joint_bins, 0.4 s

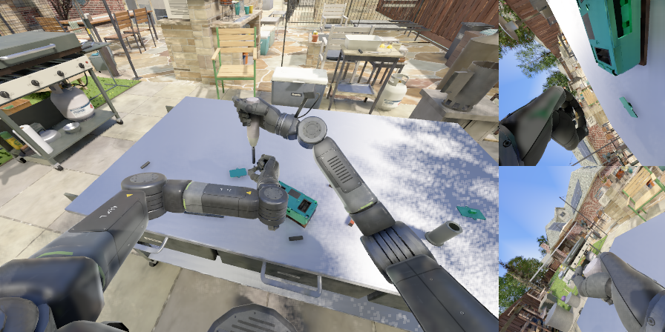R joints 59 3 -43 77 97 -36 41, 535 181 353, -38 92 6, 92 38 3, 0, tips 36 65 102, 20 35 72, 5 33 72, -9 28 69, -21 27 68. L joints 65 22 -87 108 -11 -100 9, 534 115 147, 56 78 -29, -80 60 8, 0, tips 17 -39 107, 19 -52 108, 7 -43 72, -10 -40 64, -21 -40 58. Torso joints 266. Base. Head 14 42. Camera 106 20 597, 68 17 -71, 23 -97 -1

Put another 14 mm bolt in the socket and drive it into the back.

127 125 133 123 138 119 118 0 128 128 128 128 128 128 128 128 128 128 128 128 128 128 129 128 132 128 132 128 134 128 0 128 128 128 128 128 128 128 128 128 128 128 128 128 128 128 128 128 128 128 128 128
